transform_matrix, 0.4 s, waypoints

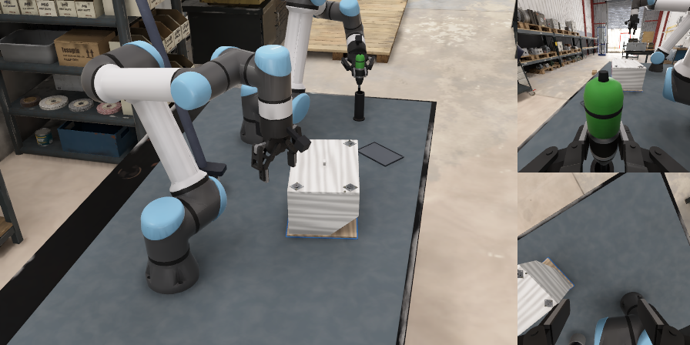R 379 -401 382, 0 0 -100, -49 -87 0, 85. L 413 641 202, 24 -92 -31, -97 -25 0, 34. Camera 736 -1582 1143, -28 80 -53, 95 29 -6
right matrix: 0.873 -0.488 0.001 0.379 -0.488 -0.873 -0.001 -0.401 0.001 0.001 -1.000 0.382; gripper: 0.085
left matrix: 0.077 -0.967 0.242 0.413 -0.300 -0.254 -0.920 0.641 0.951 -0.002 -0.310 0.202; gripper: 0.034

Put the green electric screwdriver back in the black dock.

left matrix: 0.072 -0.970 0.233 0.413 -0.309 -0.244 -0.919 0.641 0.948 -0.006 -0.317 0.171; gripper: 0.025
